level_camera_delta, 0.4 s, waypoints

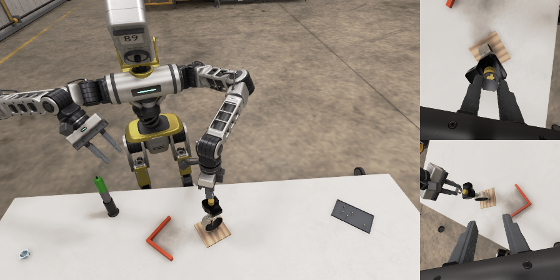R -316 524 548, 59 77 -23, -74 41 -53, 38. L -19 693 529, -2 100 0, 27 1 96, 24. Base. Camera 944, -2 65 76, 100 3 0

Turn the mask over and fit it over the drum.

R499498499498501506500 L503515499500501498476 B500500500
